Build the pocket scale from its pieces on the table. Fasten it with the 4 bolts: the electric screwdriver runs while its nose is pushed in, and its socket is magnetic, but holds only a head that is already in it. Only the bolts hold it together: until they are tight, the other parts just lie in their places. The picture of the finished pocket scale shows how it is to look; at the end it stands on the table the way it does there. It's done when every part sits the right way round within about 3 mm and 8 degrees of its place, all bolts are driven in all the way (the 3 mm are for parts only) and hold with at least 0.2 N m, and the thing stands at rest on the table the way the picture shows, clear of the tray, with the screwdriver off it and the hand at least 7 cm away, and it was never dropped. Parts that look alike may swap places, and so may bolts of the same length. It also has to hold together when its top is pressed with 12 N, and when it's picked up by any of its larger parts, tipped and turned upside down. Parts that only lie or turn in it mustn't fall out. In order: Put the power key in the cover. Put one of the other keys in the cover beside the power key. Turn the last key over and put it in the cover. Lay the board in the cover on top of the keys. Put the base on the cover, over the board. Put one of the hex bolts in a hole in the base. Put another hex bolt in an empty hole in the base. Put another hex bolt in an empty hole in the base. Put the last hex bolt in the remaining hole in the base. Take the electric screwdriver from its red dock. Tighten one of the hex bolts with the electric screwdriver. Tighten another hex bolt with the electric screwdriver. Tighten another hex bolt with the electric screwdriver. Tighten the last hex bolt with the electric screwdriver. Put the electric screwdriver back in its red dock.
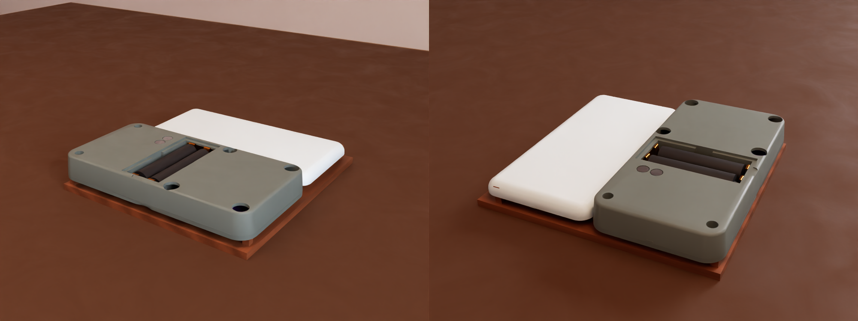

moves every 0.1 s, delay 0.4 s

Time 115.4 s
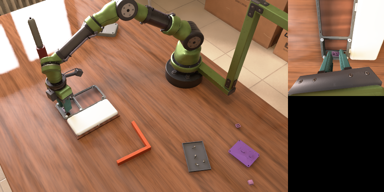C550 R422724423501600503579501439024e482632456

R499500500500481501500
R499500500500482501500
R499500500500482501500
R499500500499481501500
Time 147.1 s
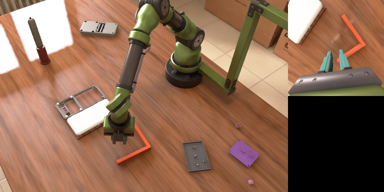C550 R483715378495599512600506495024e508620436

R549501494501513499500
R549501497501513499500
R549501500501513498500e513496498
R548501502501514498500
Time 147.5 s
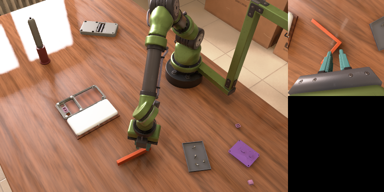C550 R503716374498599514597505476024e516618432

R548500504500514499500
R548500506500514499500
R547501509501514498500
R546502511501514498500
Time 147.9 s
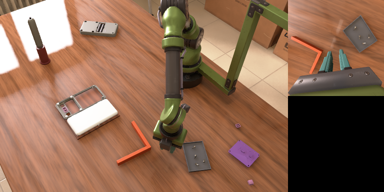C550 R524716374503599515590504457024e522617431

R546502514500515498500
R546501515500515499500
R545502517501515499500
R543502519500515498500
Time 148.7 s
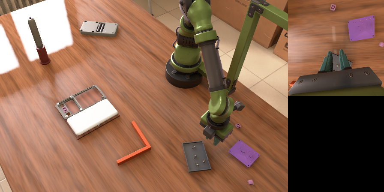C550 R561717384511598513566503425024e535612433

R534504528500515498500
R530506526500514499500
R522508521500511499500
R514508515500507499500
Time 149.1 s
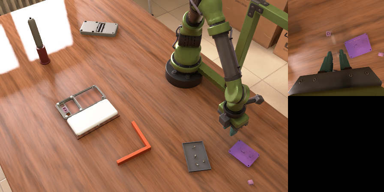C550 R580718396517598509545501411024e543607440

R507507508e500502496
R503506503
R501503501500501500500
hold
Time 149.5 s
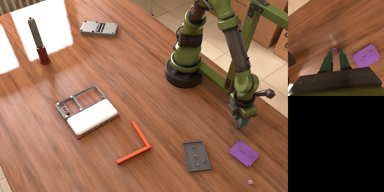C550 R589721405519598506531500405024e547606443

hold
hold
hold
hold
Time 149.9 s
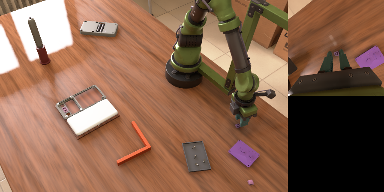C550 R591723406520598506528500404024e547607441

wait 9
R500502500
R500504500
R500507500501500499500
R500510500
R501511500
R501510500
R501507501
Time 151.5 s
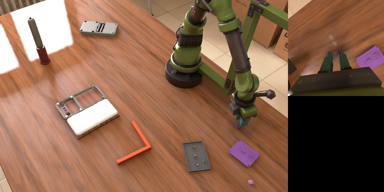C550 R591724406520598506529500404024e547607440

R500504500
R500502500
hold
hold
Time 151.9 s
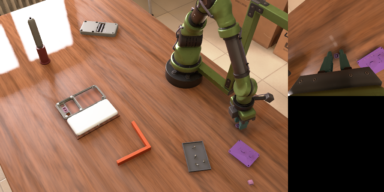C550 R591728406521598507528500404024e548609437

R500500500
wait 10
R500500500500500499489
hold
R500500500500500500500
hold
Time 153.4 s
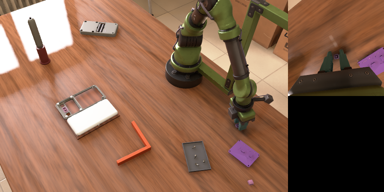C550 R591729406521598506528500404024e548610436

hold
hold
hold
R500500500500500500497
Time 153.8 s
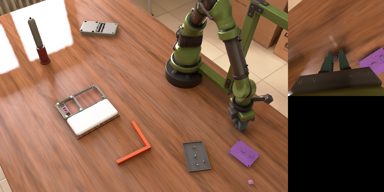C550 R591729406521598506528500404016e548610436

R500500500500500500497
R500500500500500500497
R500500500500500500497
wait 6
R500500500500500500497
R500500500500500500497
R500500500500500500497
R500500500500500500497
R500500500500500500497
R500500500500500500497
R500500500500500500497
R500500500500500500497
R500500500500500500497
R500500500500500500497
R500500500500500500497
R500500500500500500497
R500499500500500500497
R500494500500500500497
R499489500500499500497
R496483498499498500497
R492480493498496501500
R487480487498493501497
R481484482497489501500
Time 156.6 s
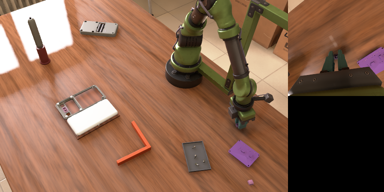C550 R591727406521598506529500404016e547608438

R474491479496485502497
R468497476495483503497
R464499475495483503497
R462499476495483503497
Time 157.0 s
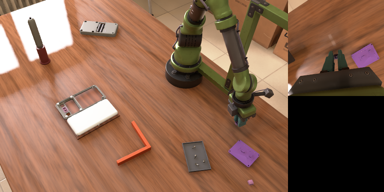C550 R585718401520598505539497408016e544606443

R460498478496482503500
R459499480496482504500e482504496
R458499482496483504500
R456499483496483504500
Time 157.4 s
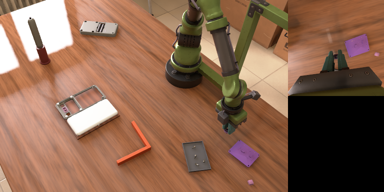C550 R573717392515599503558493419016e541606442

R454499484497483505500
R452499485498483505500
R451498487498484505500
R450498491498484505500
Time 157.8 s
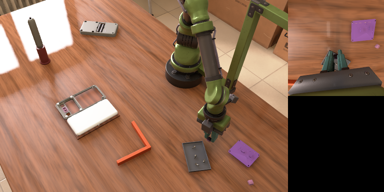C550 R555717383510599500577492437016e533608440

R450500494499484506500
R450501495500485506500
R450501497500485505500
R450500500501486505500
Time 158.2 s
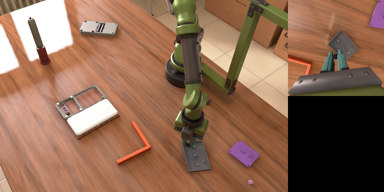C550 R532716377503600498592497461016e525610439

R450500502501486506500
R450500505501486506500
R450499508502487505500
R450499510503487505500
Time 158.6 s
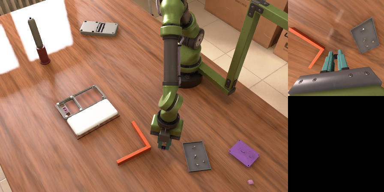C550 R511716376496600498598504482016e518612439

R451500513503487505500
R452499515504488505500
R453498517504488505500
R454498519505488505500
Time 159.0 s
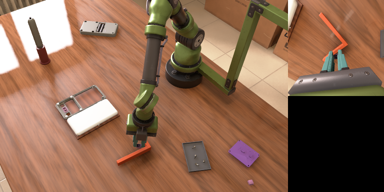C550 R489716379488599500599512503016e512614441

R455498521505488505500
R456498523505489505500
R455499525506490504500
R456500527506490503500
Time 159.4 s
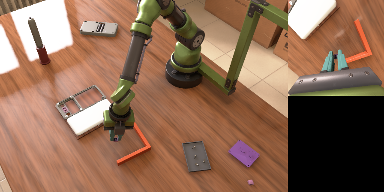C550 R471716385482598502597517519016e507616443

R458500530506490503500
R460499532507490504500e487504512
R461499533507491503500
R463500533507492502500
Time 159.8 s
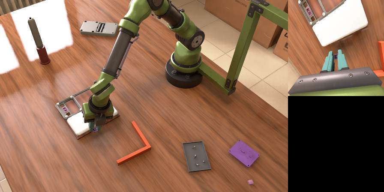C550 R450715396475597508590520538016e501618447

R467502531507493502500
R474504526506493502500
R481505520505495502500
R487507513503497501500
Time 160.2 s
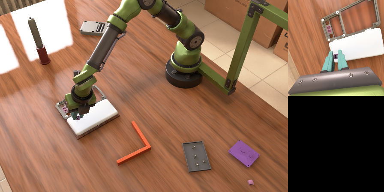C550 R435715408471595513584519550016e496620451

R494507506
R498505503
hold
hold
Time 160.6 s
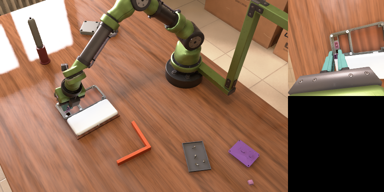C550 R424717419467593518579517559016e492623453

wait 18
R500501500
R500503500
R500506500
R500510499
R499512499
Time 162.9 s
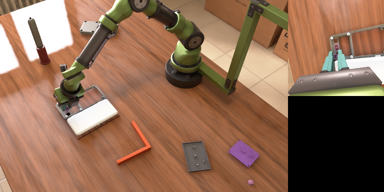C550 R424719419467593518579517559016e491623453

R499511499500499501500
R500508499
R501506500500500500500
hold
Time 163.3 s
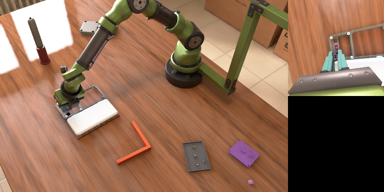C550 R424722419467593518579517559016e490625452

R500502500
hold
R501501500
hold
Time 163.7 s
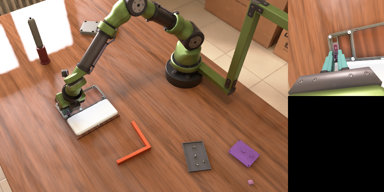C550 R423725419466593518578517560016e489626452

R502500499
hold
hold
R501500500
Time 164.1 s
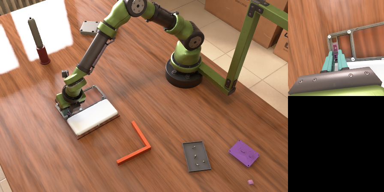C550 R424726419466592518578517560016e489626452

hold
R501500500500500500497
R501501500500500500497
R500501500500500500497
R500500500500500499497
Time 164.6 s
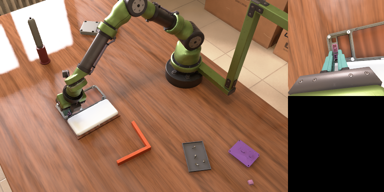C550 R424725419466592518578517560016e490626452

hold
R500500500500500500500
hold
hold
hold
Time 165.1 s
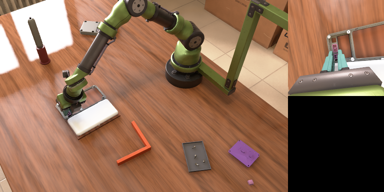C550 R424725419467593518578517560016e489626452

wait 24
R500500500500500500515
R500500500500500500503
hold
hold
hold
hold
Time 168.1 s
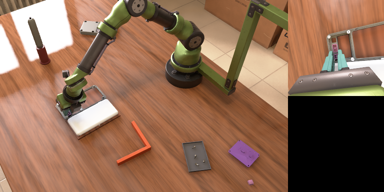C550 R424726419466593518578517560016e490626452

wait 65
R501497500
R501493500
R502488499
R505483498
R511480495500501499500
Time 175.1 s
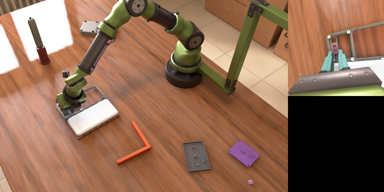C550 R424725419466593518578517560019e490626452

R519481492
R529485488499502498500
R537492485499503497500
R542498483498504497507
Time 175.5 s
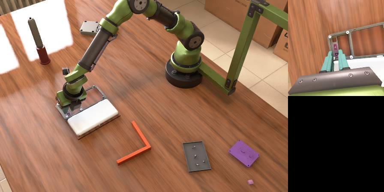C550 R425721419466593518578517560019e492623453

R545501483498504497500
R545502483498503497500
R545502481499503497500
R545502480499503497500
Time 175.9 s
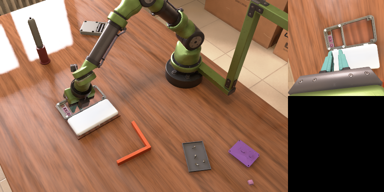C550 R439714413470594517581515557019e500616452

R544501482498504497500
R544500483498504497500e510496497
R545500482498503497500
R546500482498503497500
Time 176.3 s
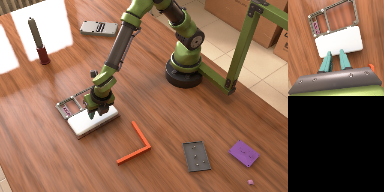C550 R456715406474595516584514553026e505614450

R545500482498503497500
R545500481498503497500
R545501480498504497500
R545502480498504497500
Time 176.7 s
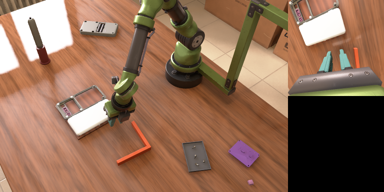C550 R475715399478596515587512548026e510612448

R544503481497504497500
R545503482497503497500
R546503483498503497500
R546502482498503497500
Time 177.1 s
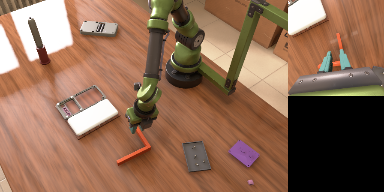C550 R495715391483598513589510543026e515611444

R544501482497503497500
R544501482497504497500
R545501482497504497500
R545501482498503498500
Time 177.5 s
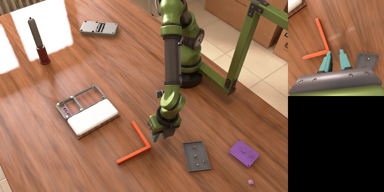C550 R517717382488599510592508538026e521612438

R545501482497503498500
R545502482497504497500
R545503480497504497500
R544504479498503498500
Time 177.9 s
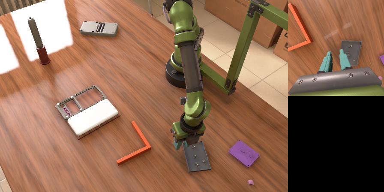C550 R533717376492599507594506533026e524614433

R544504480497503498500
R544503480497504497500e516514483
R545502480497504497500
R542502481497504498500
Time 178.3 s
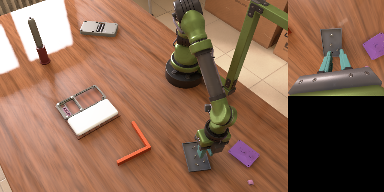C550 R555718366495600504596504527026e533619424

R538504483497503498500
R531506486498502498500
R523507490498502499500
R514507494
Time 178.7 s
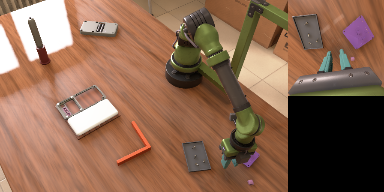C550 R574719358499600500598501522026e541626417

R507506498
R502505499
R500502500
hold
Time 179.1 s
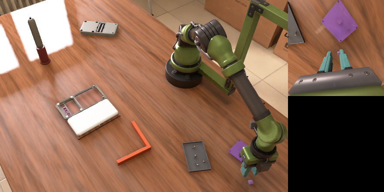C550 R585721353500600498598500518026e547630413

hold
hold
hold
hold
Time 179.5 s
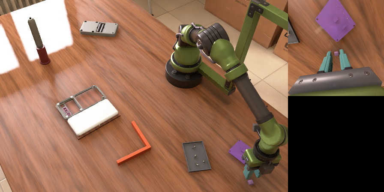C550 R587723353500600497598500518026e548631412

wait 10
R500502500
R500505500
R500509500
R500512500
R500513500
R500511500
R500507500499500499500
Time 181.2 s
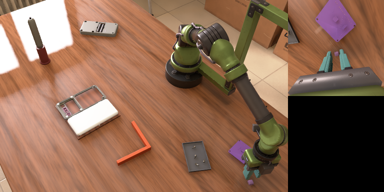C550 R587725353500600497598500518026e548632412

R500504500
R500503500500500500500
R500502500
hold
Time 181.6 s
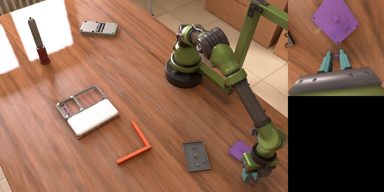C550 R587729353500600497598500518026e548634411

hold
hold
hold
hold
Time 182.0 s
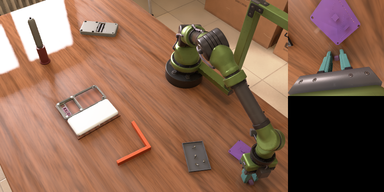C550 R587730353501600497598500518026e548634410

hold
hold
hold
hold
hold
hold
hold
R500501500500500500487
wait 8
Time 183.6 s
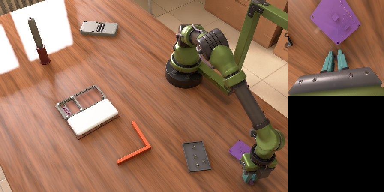C550 R587730352501600497598500518016e548634410

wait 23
R500498500
R500493500
R499488500501502500500
R499486501503504500500
R499487501507507501500
R499490501509509501500
R499494501511512501500
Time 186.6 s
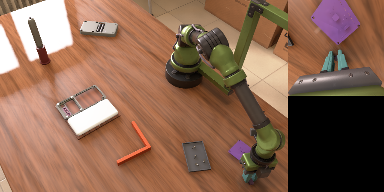C550 R587729353501600497598500518016e548633411

R499498501513513500500
R500500502513514499500e502522488
R499501501513514499500e497525487
R499500501513514498500
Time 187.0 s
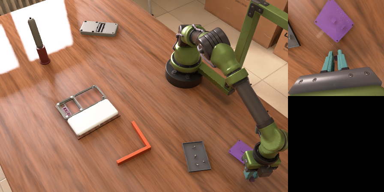C550 R586724353500600507600500507016e550636410

R500500501513514498500
R501500501513514497500
R501500501513514496500
R501500501512515495500
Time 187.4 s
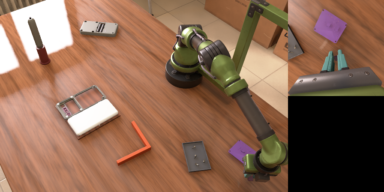C550 R586723353504596526599500486016e550646404

R501500500512515495500
R501499499512514494500
R502499499512514493500
R501499499511514493500
